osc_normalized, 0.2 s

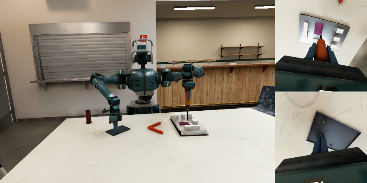R 538 -246 15, 0 0 -100, -97 24 0, 2. L 505 258 210, 0 0 -100, -100 6 0, 34. Base. Camera 1565 -148 467, -98 6 -18, 6 100 -4

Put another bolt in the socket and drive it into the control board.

[-0.006, 0.000, 0.075, 0.000, 0.000, 0.000, 1.00, 0.000, 0.000, 0.000, 0.000, 0.000, 0.000, 0.99, 0.000, 0.000, 0.000]
